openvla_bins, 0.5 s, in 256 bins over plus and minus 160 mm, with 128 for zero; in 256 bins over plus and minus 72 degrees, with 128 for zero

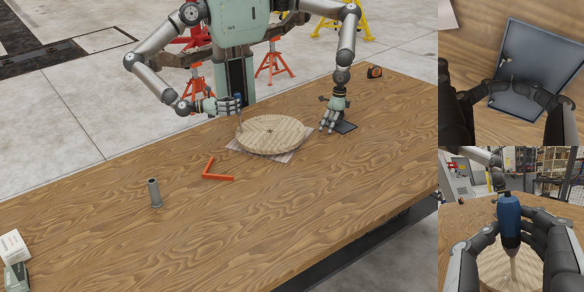R 77 -186 1859, 99 -9 -5, 1 52 -85, 25, tips 0 -23 145, 23 20 147, 0 19 146, -23 19 146. L 532 -91 1971, 0 91 42, 69 -31 66, 3, tips 0 11 129, 23 -92 138, 0 -10 131, -23 -92 138. Base. Camera 1801, -11 -84 -53

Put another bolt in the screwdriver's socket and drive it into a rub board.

128 129 128 128 128 128 20 128 128 128 128 127 127 128 128 128 128 128 128 128 128 128 128 128 128 25 128 132 128 128 129 128 128 126 128 128 129 128 128 128 128
